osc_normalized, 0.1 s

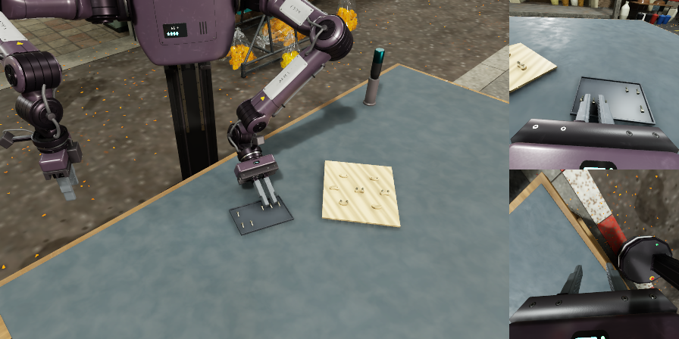R 504 -332 155, 0 0 -100, -100 0 0, 44. L 518 139 18, 85 17 -50, 19 -98 0, 13. Base. Camera 1271 -79 772, -75 18 -64, 24 97 -1

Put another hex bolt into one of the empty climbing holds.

[0.000, 0.000, 0.000, 0.000, 0.000, 0.000, 0.20, -0.001, -0.005, 0.000, 0.000, 0.000, 0.000, 0.82, 0.000, 0.000, 0.000]
